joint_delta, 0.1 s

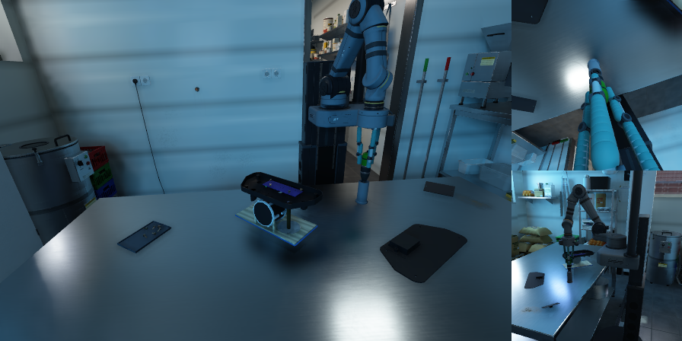R joints 21 -38 22 144 -4 16 -9, 425 10 174, 0 0 -100, 37 -93 0, 35. Torso joints 817. Base. Camera 1288 -438 512, -93 2 -37, 5 100 -5

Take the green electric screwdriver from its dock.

R540441448471479593493465 T501 B500500500
